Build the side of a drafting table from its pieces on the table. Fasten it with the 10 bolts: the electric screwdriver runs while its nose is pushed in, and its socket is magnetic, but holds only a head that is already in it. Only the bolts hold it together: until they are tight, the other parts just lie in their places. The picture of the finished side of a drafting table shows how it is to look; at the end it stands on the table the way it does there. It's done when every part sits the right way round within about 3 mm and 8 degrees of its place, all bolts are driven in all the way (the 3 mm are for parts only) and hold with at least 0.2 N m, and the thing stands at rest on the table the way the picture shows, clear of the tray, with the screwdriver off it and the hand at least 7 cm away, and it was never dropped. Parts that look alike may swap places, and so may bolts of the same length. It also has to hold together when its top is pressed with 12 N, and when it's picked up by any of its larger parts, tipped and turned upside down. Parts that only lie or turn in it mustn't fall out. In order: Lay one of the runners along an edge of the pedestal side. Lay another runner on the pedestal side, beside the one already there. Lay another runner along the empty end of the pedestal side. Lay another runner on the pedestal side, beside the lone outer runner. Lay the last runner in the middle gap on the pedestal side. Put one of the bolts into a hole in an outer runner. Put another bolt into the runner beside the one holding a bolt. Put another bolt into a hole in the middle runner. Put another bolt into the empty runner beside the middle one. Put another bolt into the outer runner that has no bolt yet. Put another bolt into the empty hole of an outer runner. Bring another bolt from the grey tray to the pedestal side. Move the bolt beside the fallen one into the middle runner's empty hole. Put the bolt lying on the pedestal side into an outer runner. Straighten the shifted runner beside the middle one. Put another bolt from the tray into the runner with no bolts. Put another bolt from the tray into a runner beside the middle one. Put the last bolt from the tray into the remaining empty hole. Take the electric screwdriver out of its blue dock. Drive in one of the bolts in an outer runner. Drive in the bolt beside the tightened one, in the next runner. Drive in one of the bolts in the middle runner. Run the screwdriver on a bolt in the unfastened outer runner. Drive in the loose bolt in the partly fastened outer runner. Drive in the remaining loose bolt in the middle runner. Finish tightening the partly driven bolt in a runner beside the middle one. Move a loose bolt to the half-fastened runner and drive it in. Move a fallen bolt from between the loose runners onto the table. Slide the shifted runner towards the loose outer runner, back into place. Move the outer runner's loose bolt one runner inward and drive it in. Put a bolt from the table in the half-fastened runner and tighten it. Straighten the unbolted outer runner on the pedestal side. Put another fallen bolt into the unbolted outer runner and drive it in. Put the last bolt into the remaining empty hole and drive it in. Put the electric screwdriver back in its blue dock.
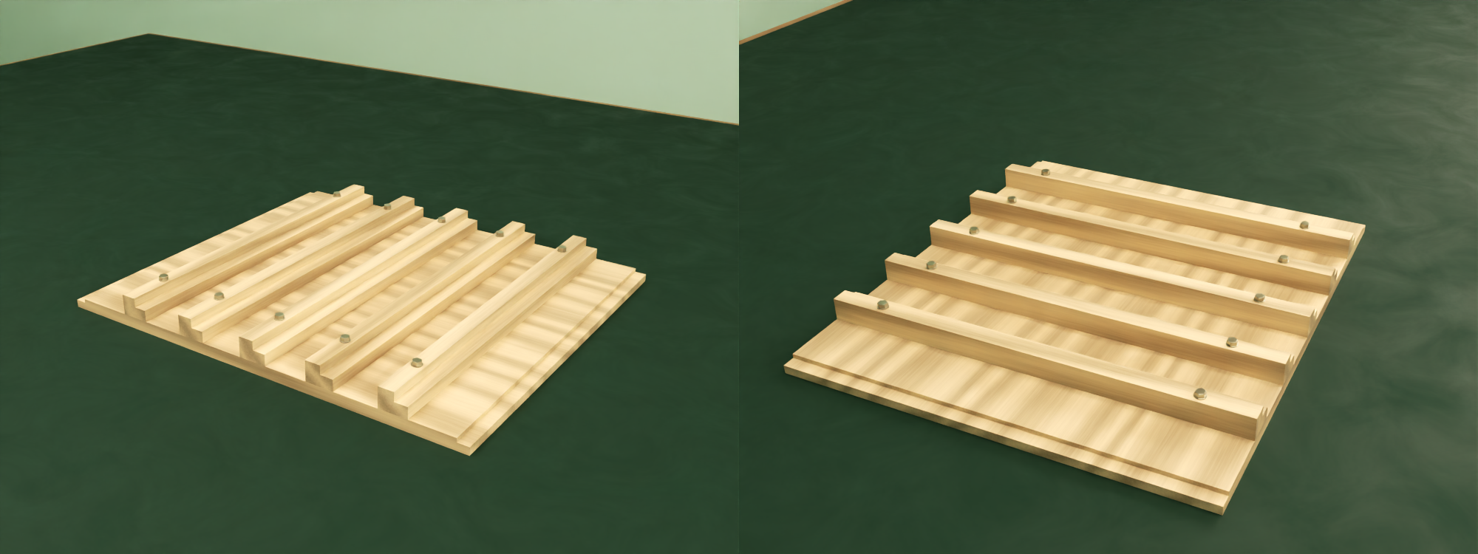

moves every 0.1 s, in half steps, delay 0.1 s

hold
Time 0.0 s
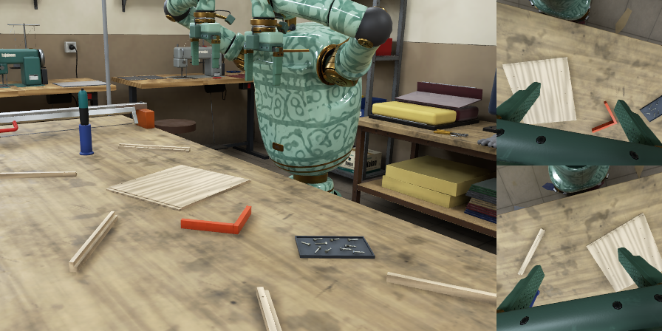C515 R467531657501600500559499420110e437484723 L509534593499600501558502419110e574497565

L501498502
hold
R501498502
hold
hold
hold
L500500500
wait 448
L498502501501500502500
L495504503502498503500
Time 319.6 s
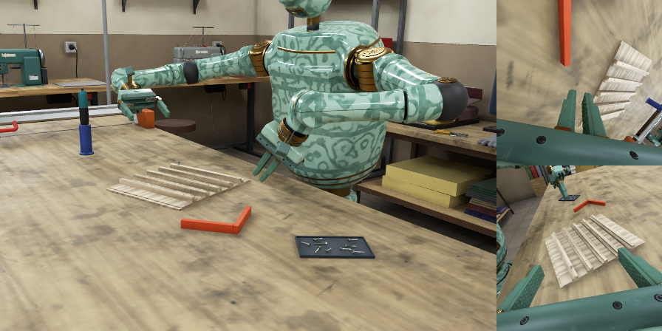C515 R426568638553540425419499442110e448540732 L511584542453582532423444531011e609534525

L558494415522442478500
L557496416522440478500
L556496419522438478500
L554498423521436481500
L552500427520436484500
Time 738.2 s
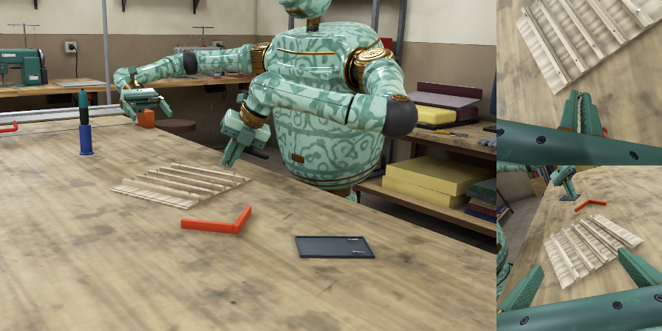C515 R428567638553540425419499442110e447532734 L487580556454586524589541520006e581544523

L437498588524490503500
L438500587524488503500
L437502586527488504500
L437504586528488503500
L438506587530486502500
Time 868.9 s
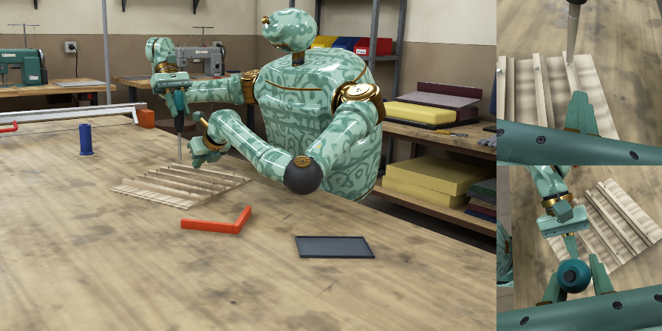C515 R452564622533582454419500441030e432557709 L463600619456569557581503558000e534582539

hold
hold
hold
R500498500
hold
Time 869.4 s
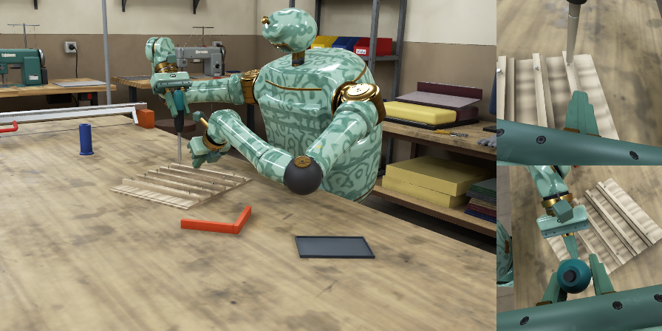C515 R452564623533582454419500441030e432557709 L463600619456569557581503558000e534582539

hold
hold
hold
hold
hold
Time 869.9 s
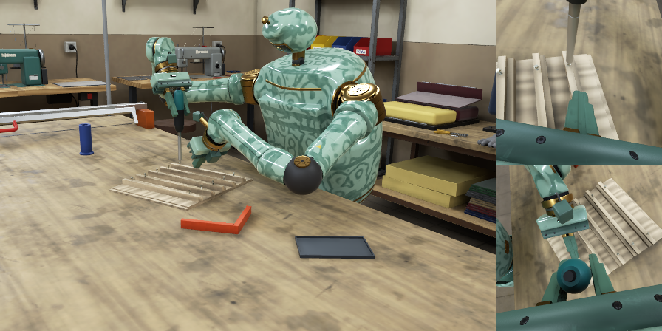C515 R452564622533582454419500441030e432557709 L463600619456569557581503558000e534582539

hold
hold
hold
hold
hold
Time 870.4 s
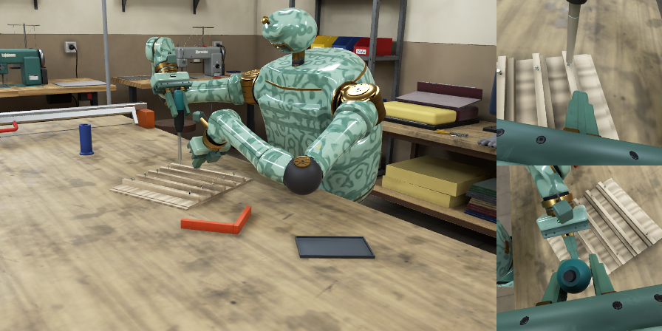C515 R452564622533582454419500441030e432557709 L463600619456569557581503558000e534582539

hold
hold
hold
hold
hold
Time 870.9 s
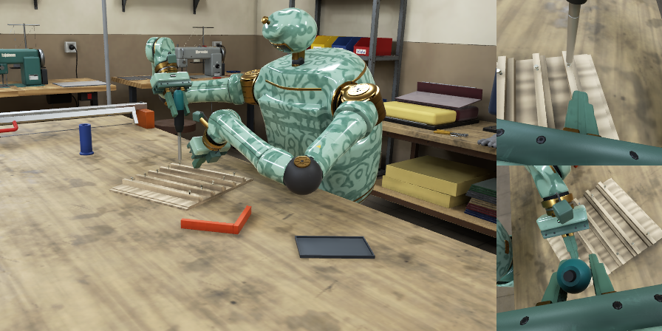C515 R452564622533582454419500441030e432557709 L463600619456569557581503558000e534582539

hold
hold
hold
hold
hold
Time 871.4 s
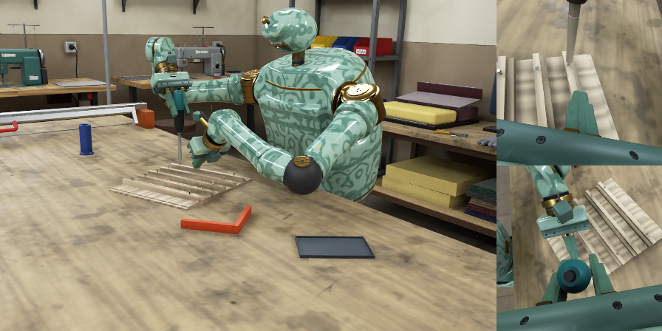C515 R452564622533582454419500441030e432557709 L463600619456569557581503558000e534582539

hold
hold
hold
hold
hold
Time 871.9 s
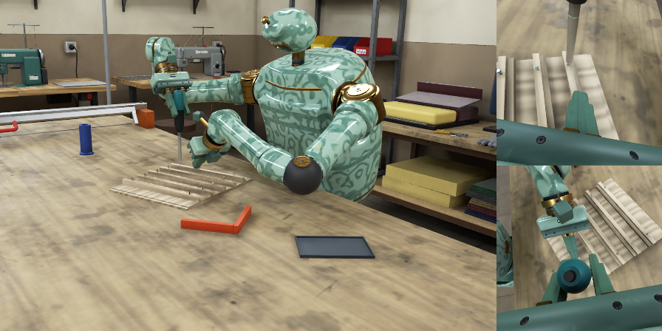C515 R452564622533582454419500441030e432557709 L463600619456569557581503558000e534582539

hold
hold
hold
hold
hold
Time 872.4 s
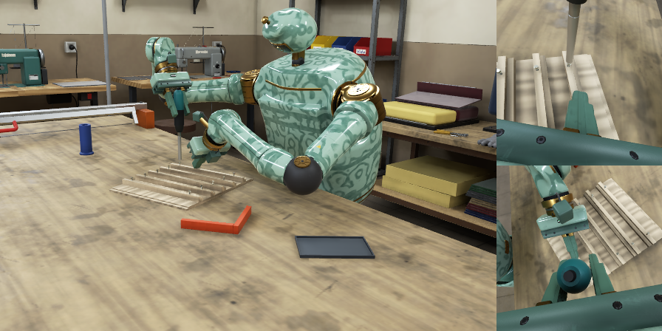C515 R452564622533582454419500441030e432557709 L463600619456569557581503558000e534582539

hold
hold
hold
hold
hold
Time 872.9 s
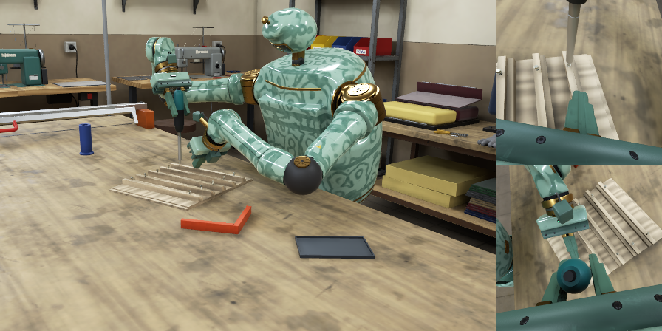C515 R452564622533582454419500441030e432557709 L463600619456569557581503558000e534582539

hold
hold
hold
hold
hold
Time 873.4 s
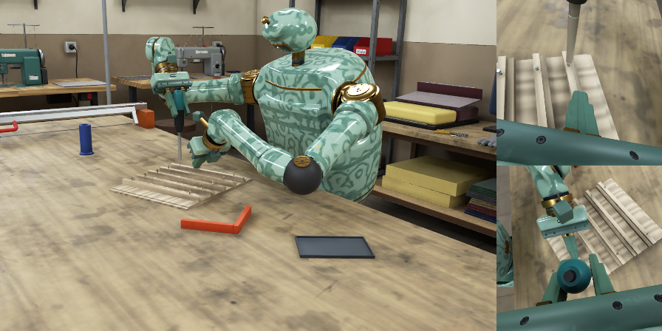C515 R452564622533582454419500441030e432557709 L463600619456569557581503558000e534582539

hold
hold
hold
hold
hold
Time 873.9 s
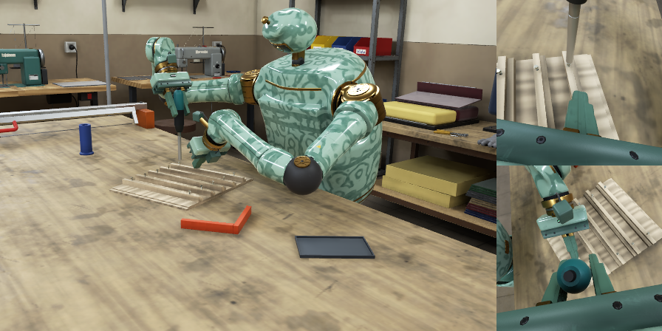C515 R452564622533582454419500441030e432557709 L463600619456569557581503558000e534582539

hold
hold
hold
hold
hold
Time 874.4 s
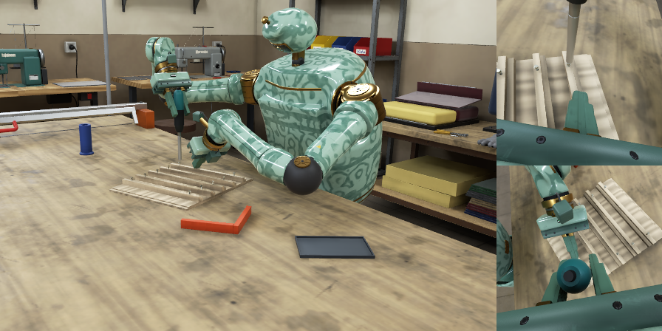C515 R452564622533582454419500441030e432557709 L463600619456569557581503558000e534582539

hold
hold
hold
hold
hold
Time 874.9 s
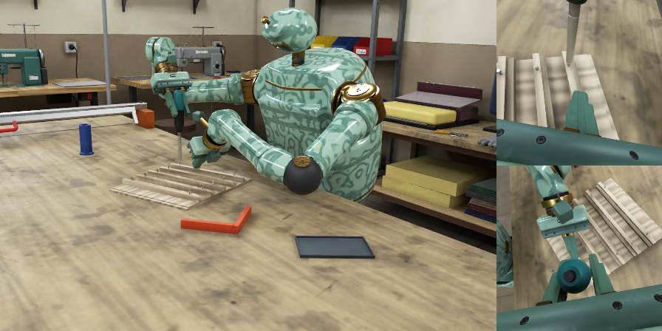C515 R452564622533582454419500441030e432557709 L463600619456569557581503558000e534582539

hold
hold
hold
hold
hold
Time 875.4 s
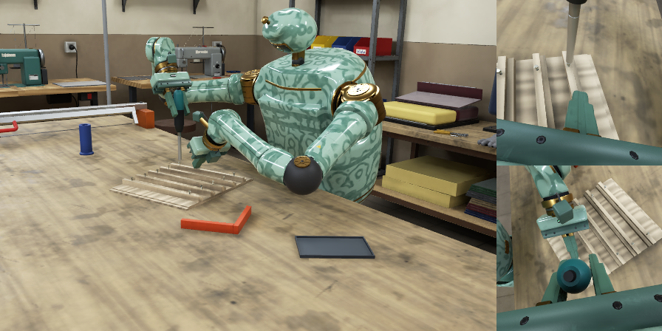C515 R452564622533582454419500441030e432557709 L463600619456569557581503558000e534582539

hold
hold
hold
hold
hold
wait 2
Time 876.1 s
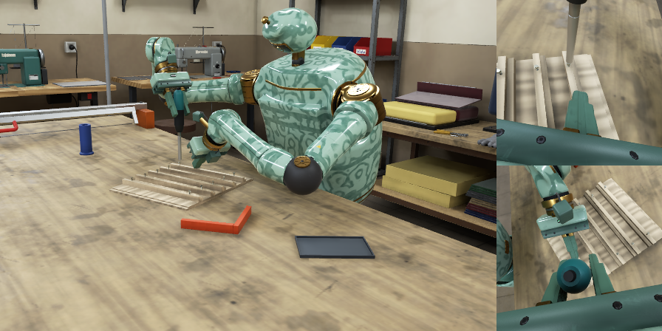C515 R452564622533582454419500441030e432557709 L463600619456569557581503558000e534582539

hold
hold
hold
hold
hold
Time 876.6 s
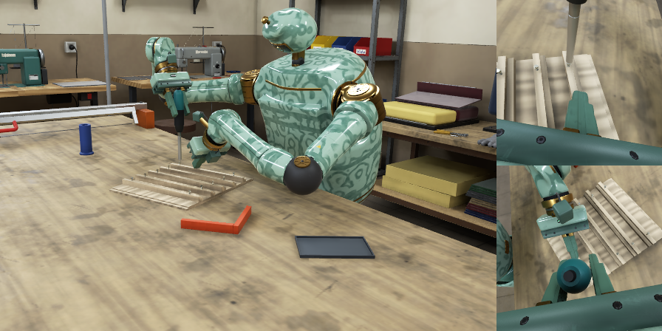C515 R452564622533582454419500441030e432557709 L463600619456569557581503558000e534582539

hold
hold
hold
hold
hold
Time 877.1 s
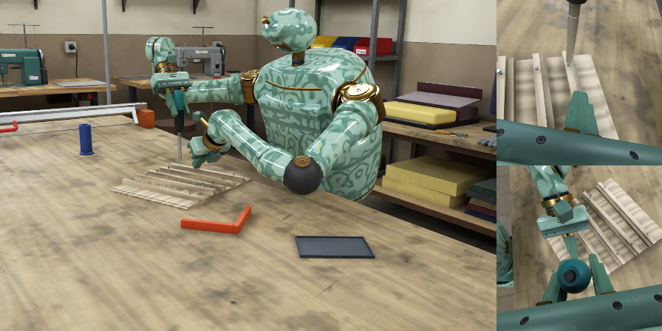C515 R452564622533582454419500441030e432557709 L463600619456569557581503558000e534582539

hold
hold
hold
hold
hold
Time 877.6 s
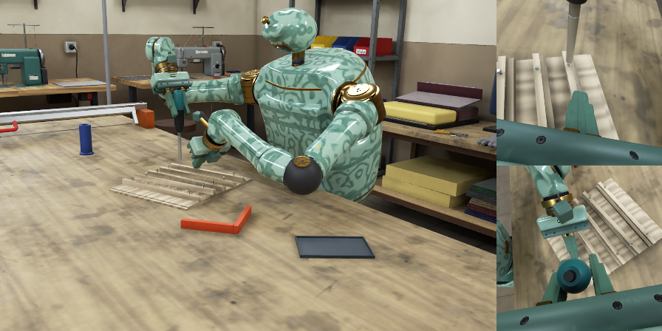C515 R452564622533582454419500441030e432557709 L463600619456569557581503558000e534582539

hold
hold
hold
hold
hold
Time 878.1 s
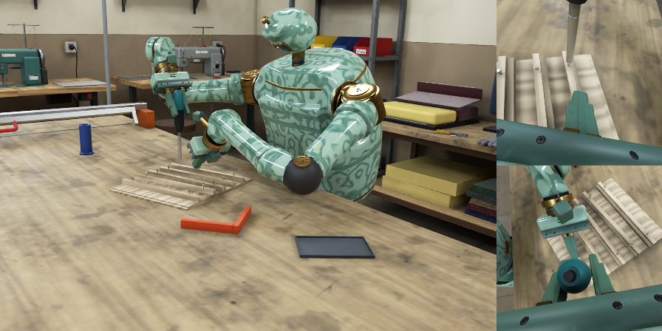C515 R452564622533582454419500441030e432557709 L463600619456569557581503558000e534582539

hold
hold
hold
hold
hold
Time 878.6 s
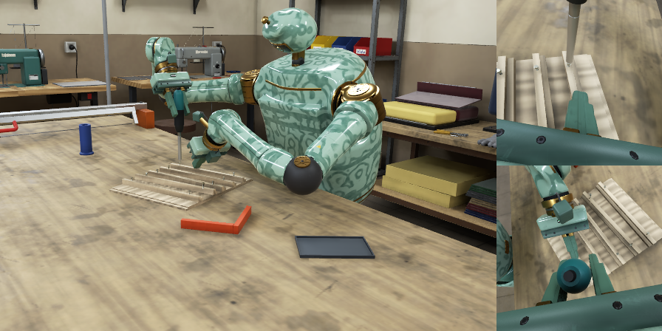C515 R452564622533582454419500441030e432557709 L463600619456569557581503558000e534582539

hold
hold
hold
hold
hold
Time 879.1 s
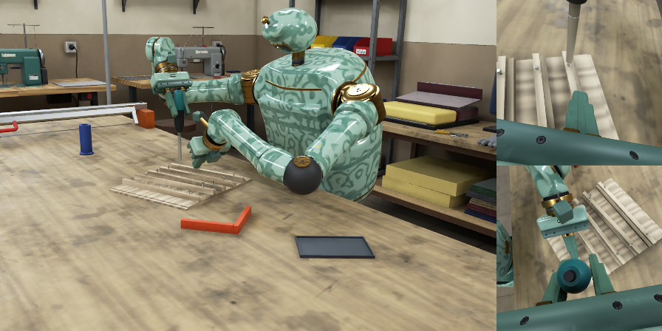C515 R452564622533582454419500441030e432557709 L463600619456569557581503558000e534582539

hold
hold
hold
hold
hold
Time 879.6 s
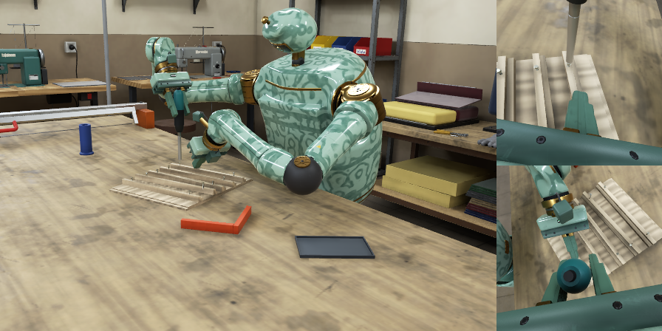C515 R452564622533582454419500441030e432557709 L463600619456569557581503558000e534582539

hold
hold
hold
hold
hold
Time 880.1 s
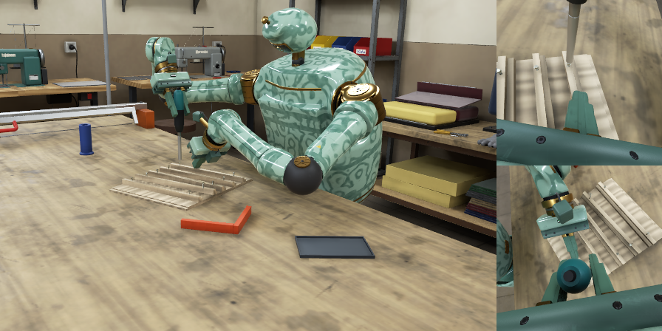C515 R452564622533582454419500441030e432557709 L463600619456569557581503558000e534582539

hold
hold
hold
hold
hold
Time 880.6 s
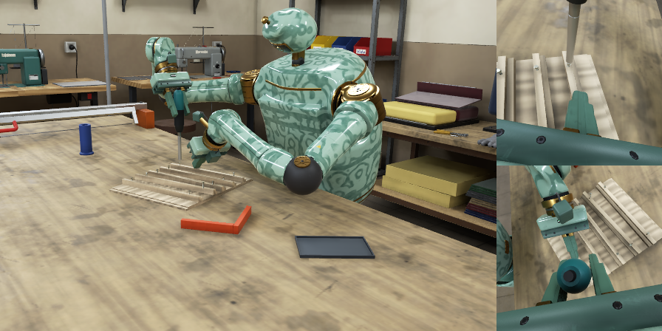C515 R452564622533582454419500441030e432557709 L463600619456569557581503558000e534582539

hold
hold
hold
hold
hold
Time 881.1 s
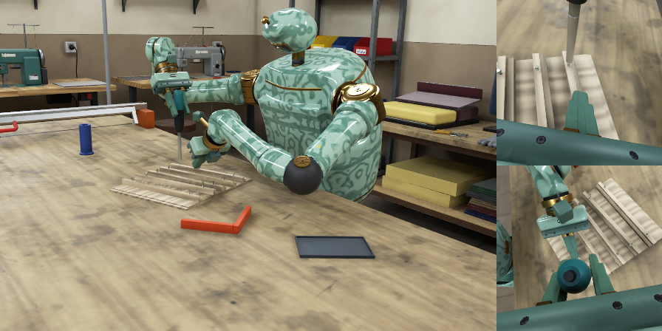C515 R452564622533582454419500441030e432557709 L463600619456569557581503558000e534582539

hold
hold
hold
hold
hold
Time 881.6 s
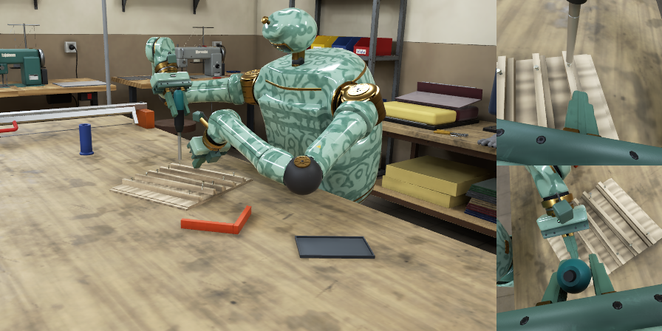C515 R452564622533582454419500441030e432557709 L463600619456569557581503558000e534582539

hold
hold
hold
hold
hold
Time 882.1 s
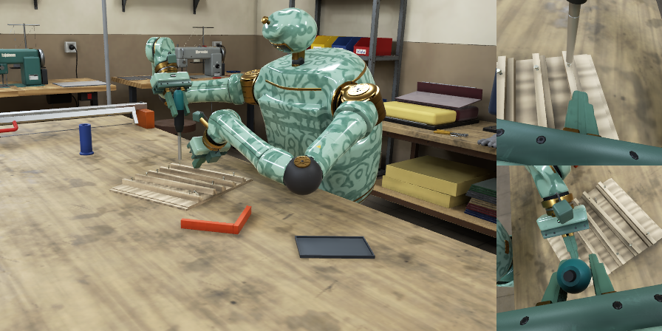C515 R452564622533582454419500441030e432557709 L463600619456569557581503558000e534582539

hold
hold
hold
hold
hold
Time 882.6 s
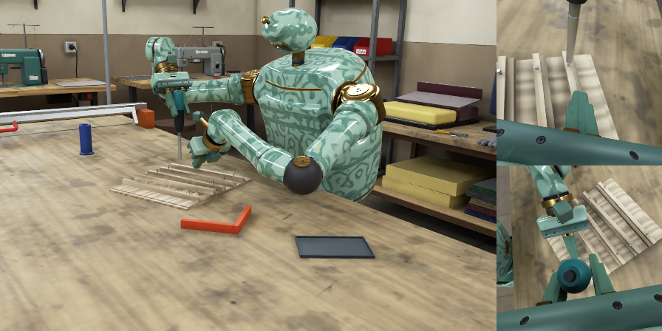C515 R452564622533582454419500441030e432557709 L463600619456569557581503558000e534582539

hold
hold
hold
hold
R500502500
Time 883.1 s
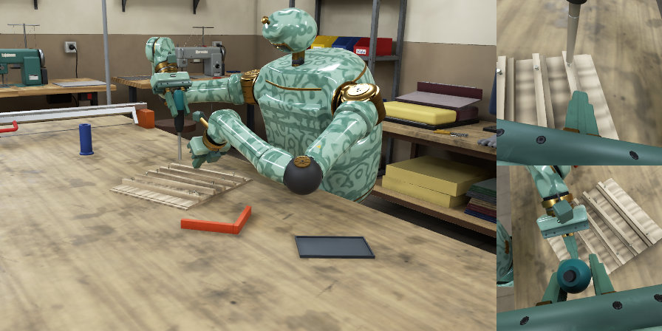C515 R452564622533582454419500441030e432557709 L463600619456569557581503558000e534582539

R500504500
R498506501
R498506501
R500506500
R500506500
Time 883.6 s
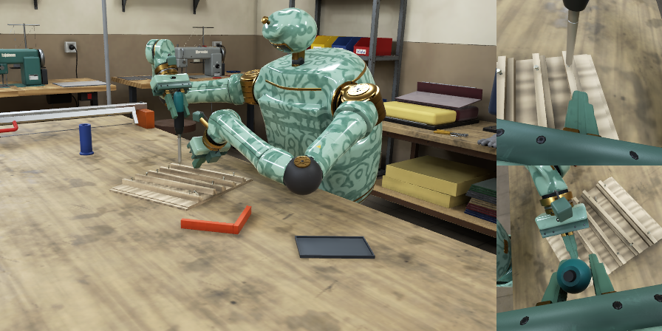C515 R452565623533582454419500441030e432558710 L463600619456569557581503558000e534582539

R500506500
R500508500
hold
R499506498500500500500
hold
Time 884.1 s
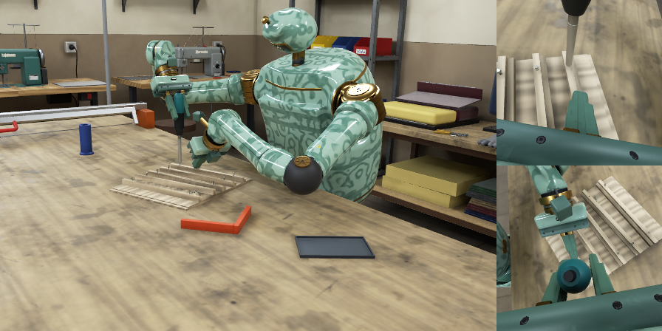C515 R452566622533582453419499441030e433559710 L463600619456569557581503558000e534582539

hold
hold
R500506500
hold
hold
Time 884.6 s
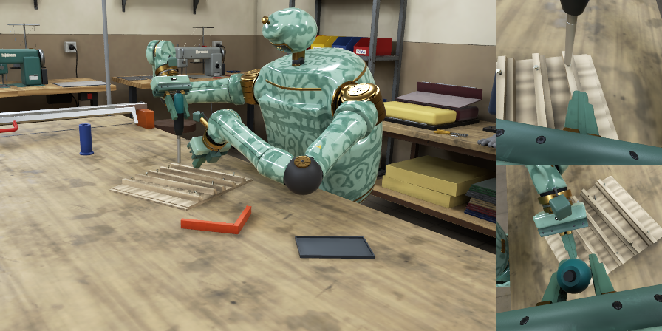C515 R452566623532582453419499441030e433558710 L463600619456569557581503558000e534582539

hold
hold
hold
hold
R501508502
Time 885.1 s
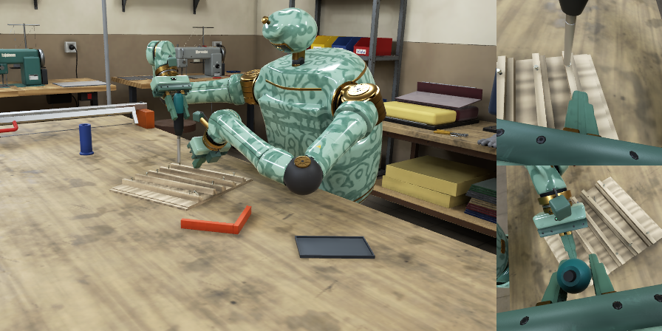C515 R452566623532582453419498441030e433559710 L463600619456569557581503558000e534582539

hold
R501506497
hold
hold
hold
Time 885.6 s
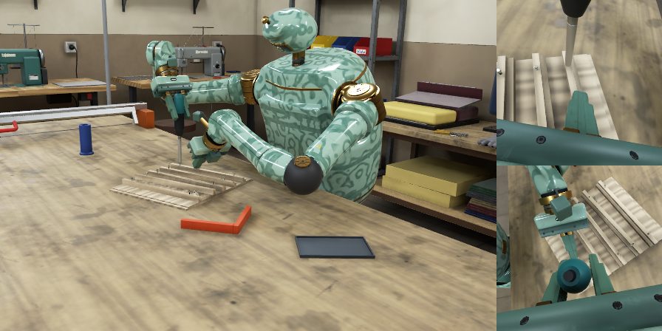C515 R452566622533582453419499441030e433559710 L463600619456569557581503558000e534582539

R500506500
hold
hold
hold
Re501482512
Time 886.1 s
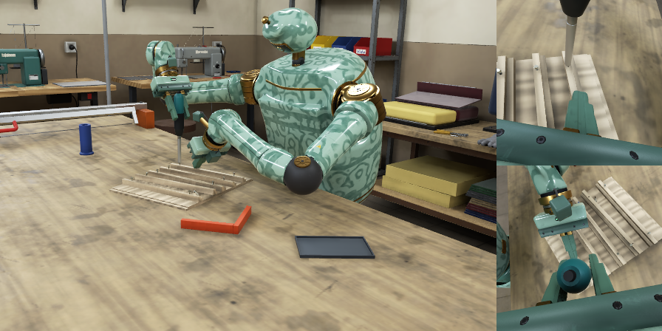C515 R452566622533582453419498441030e433559710 L463600619456569557581503558000e534582539

hold
hold
hold
hold
hold
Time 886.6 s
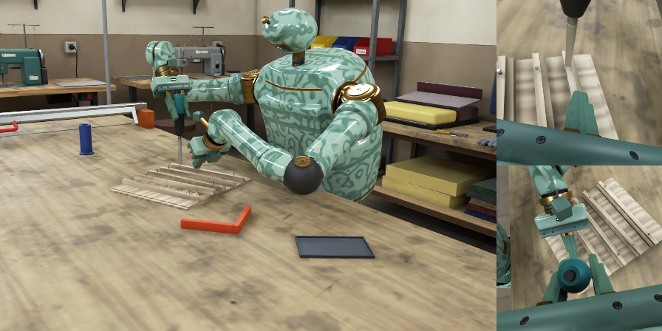C515 R452566622533581452419499441030e433557712 L463600619456569557581503558000e534582539

hold
hold
hold
hold
R499506498
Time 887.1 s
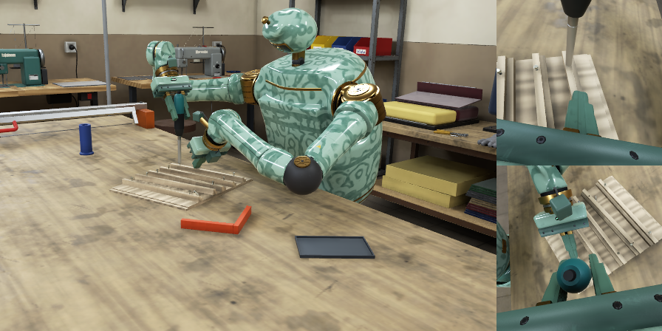C515 R452567623533582453419499441030e433556712 L463600619456569557581503558000e534582539

hold
hold
hold
R500506500
hold
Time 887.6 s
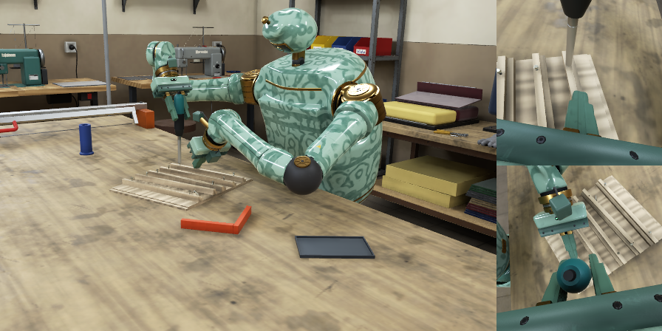C515 R452567623533582453419499441030e433557712 L463600619456569557581503558000e534582539

R497506499
R497506499
hold
hold
R499506498
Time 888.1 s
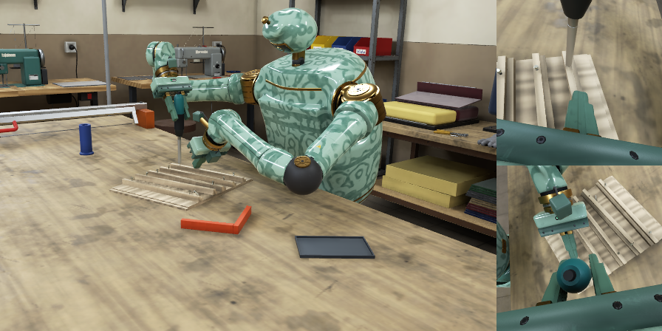C515 R452567623533582453419499441030e433557712 L463600619456569557581503558000e534582539

hold
hold
hold
hold
hold
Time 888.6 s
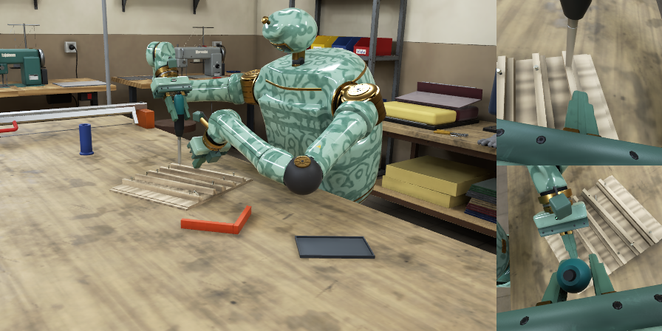C515 R452567623533582453419499441030e433557712 L463600619456569557581503558000e534582539

hold
hold
hold
hold
hold
